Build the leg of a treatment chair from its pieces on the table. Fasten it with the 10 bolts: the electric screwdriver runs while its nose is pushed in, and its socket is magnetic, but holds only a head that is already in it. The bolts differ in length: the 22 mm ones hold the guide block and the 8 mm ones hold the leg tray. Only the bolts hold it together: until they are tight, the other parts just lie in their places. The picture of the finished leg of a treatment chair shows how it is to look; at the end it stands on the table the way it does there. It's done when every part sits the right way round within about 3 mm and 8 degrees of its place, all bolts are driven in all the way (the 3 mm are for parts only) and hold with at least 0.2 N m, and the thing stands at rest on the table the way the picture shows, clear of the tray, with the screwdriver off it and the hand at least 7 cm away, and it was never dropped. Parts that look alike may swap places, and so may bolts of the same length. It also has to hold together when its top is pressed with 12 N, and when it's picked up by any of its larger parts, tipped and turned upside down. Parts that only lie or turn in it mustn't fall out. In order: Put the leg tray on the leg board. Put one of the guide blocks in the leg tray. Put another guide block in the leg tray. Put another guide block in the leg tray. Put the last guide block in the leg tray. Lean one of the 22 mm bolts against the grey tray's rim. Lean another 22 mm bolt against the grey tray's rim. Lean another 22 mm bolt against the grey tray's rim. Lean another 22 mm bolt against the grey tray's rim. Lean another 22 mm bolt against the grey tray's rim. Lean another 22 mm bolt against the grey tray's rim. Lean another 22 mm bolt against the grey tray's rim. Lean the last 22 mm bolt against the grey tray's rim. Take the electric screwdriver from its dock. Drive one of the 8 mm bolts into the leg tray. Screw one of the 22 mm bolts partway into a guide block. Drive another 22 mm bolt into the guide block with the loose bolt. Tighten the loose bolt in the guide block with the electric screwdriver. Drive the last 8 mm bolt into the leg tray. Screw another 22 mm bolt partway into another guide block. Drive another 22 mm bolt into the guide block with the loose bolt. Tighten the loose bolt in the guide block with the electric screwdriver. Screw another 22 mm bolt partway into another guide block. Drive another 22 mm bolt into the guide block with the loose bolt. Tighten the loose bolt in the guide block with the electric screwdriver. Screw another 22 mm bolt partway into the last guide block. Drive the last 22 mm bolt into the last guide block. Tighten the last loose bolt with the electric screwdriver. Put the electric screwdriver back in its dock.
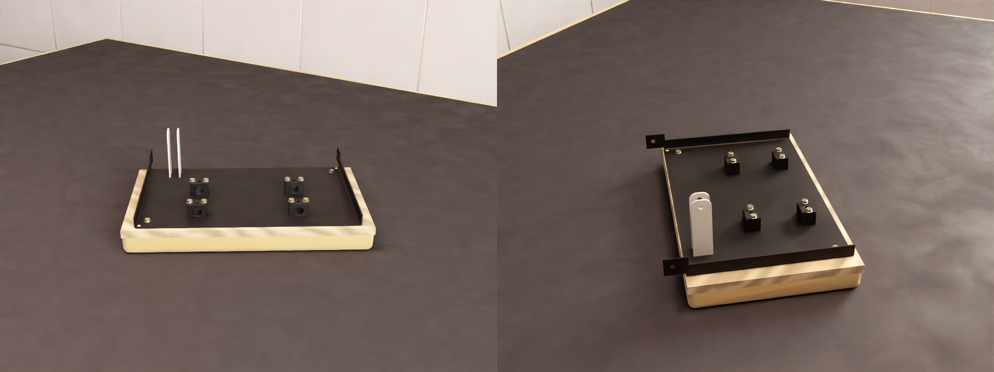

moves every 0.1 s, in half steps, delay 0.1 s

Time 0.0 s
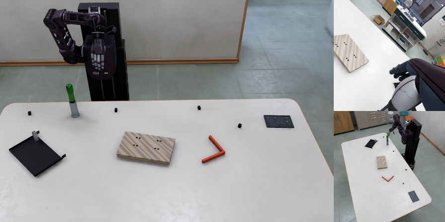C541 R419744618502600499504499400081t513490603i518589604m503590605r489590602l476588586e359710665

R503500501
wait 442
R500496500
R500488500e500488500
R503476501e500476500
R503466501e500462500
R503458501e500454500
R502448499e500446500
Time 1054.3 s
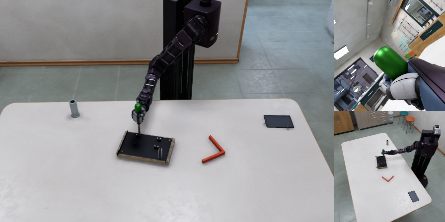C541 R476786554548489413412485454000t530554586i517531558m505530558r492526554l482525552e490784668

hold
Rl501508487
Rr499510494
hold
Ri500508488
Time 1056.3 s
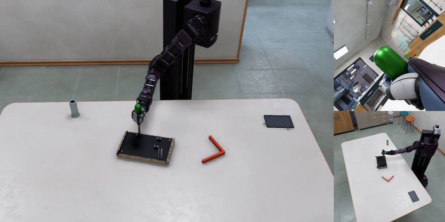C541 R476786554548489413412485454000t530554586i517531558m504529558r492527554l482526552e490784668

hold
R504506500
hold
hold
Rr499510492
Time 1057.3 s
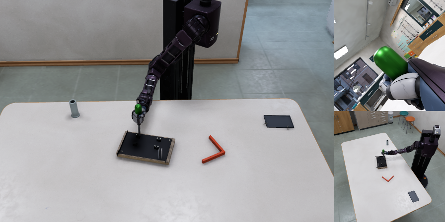C541 R476787554548489413413485454000t530554586i517531558m505529557r493526553l482525552e490785668

Rl499508488
hold
hold
R504506500l500508488
hold
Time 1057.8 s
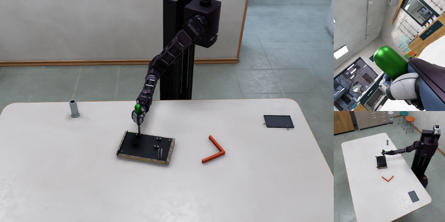C541 R476787554548490413413485454000t530554586i517531558m505530558r493526554l481525552e490784667

hold
hold
hold
hold
R502506499
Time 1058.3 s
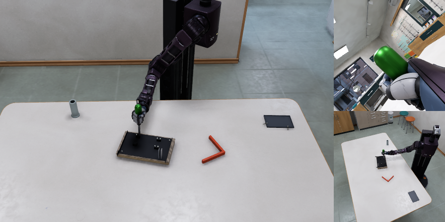C541 R476787554548490413413484454000t530554586i517531558m505530558r493526554l481525552e490784668

Rr498510493
hold
Ri500508487
Rl501508488
hold
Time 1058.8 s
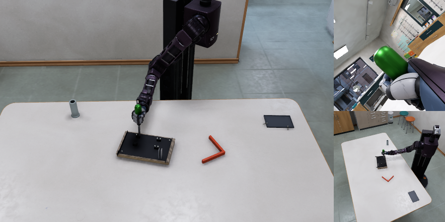C541 R476787554548490413412485454000t530554586i517531558m505530558r492526554l481525552e490784667

hold
Rm499510492
hold
Rr499510493
hold
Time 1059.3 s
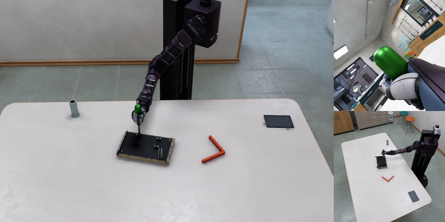C541 R476787554548490413412485454000t530554586i517531558m504529557r492526554l482525552e490784667

hold
Rl500508488e478482500
hold
hold
Rm500511493
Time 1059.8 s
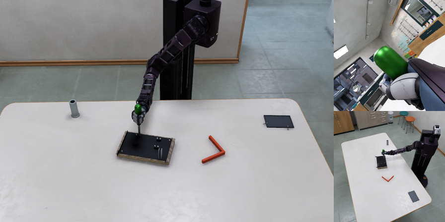C541 R476787554548490413412485454000t530554586i517531558m504529557r492526554l482525552e487782668

Ri501508487
R503500503499494496500
R502494506499490496500
R502490506
R503490503
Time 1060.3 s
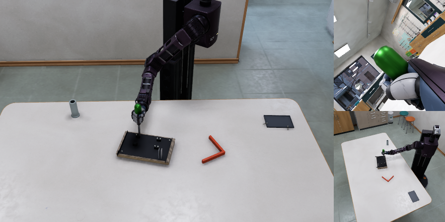C541 R476786555551489415414486451000t530554586i517531557m505529557r492526554l482525552e485780668

R503488503
R505482502i500508488
hold
hold
R502498499
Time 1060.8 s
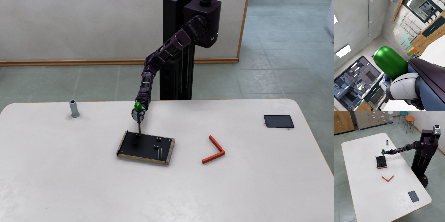C541 R477784555551488415414486450000t530554586i517531557m505529557r492526554l482525552e484779669

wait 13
Rm499511493
hold
hold
hold
hold
hold
hold
hold
hold
hold
hold
hold
Rm500510492
Ri501509489
hold
hold
hold
hold
Rm500511493
hold
hold
Ri500508488
Rr499510492
Rl500508489
hold
hold
hold
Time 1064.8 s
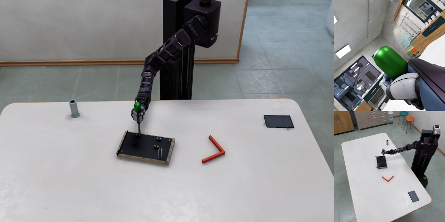C541 R477784555551488415414486450000t530554586i517531558m505530558r492526554l482526552e484779669

hold
hold
Rr499510494
hold
Rl500508488
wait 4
Rr498511494
hold
Rr498511495
hold
hold
Rl499507487
Rr499510493
hold
Rm499510492
R497496503
R489492504
R483492505m500510492r499510493
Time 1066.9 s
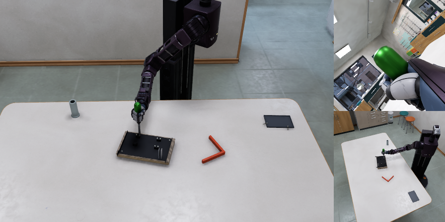C541 R476784555551488415414486450000t530554586i517531558m504529557r492527554l481525552e484779669

R483496505l501508487
R488498502501500502500
R494498502
hold
hold
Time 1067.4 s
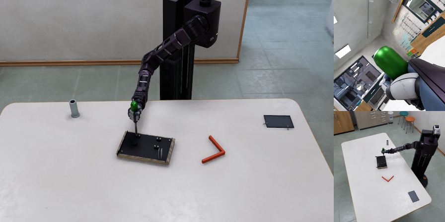C541 R472783556551488415414486450000t530554586i517531558m505529557r492526554l482525552e481776669

hold
hold
Rr499510492
hold
hold
Rm500511493
hold
Rr499510493
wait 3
Rl501508488
hold
hold
R504502500
R504506500
R504506500
hold
